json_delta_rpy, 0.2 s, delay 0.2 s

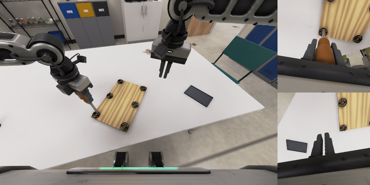R 401 -99 232, 0 0 -100, 34 94 0, 7. L 340 225 154, -1 0 -100, -40 -92 0, 37. Base. Head 0 52. Camera 115 0 480, 62 0 -79, 0 -100 0

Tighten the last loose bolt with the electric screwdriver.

{"right": {"grip": 0.08}, "left": {"position": {"x": 0.3, "y": 0.1, "z": -1.9}, "grip": 0.24}}
